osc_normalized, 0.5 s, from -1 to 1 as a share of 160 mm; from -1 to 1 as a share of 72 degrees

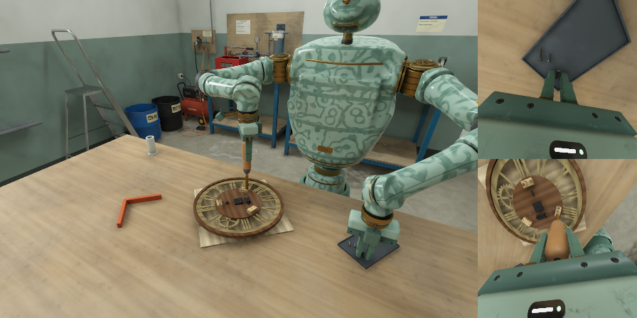R 450 -195 186, 0 0 -100, -78 -63 0, 34. L 525 210 17, 0 0 -100, -9 100 0, 12. Base. Camera 1099 160 578, -75 -45 -49, -51 86 -1

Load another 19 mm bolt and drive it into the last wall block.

[0.000, 0.000, 0.000, 0.000, 0.000, 0.000, 0.56, 0.002, 0.002, -0.007, 0.000, -0.001, -0.007, 1.00, 0.000, 0.000, 0.000]
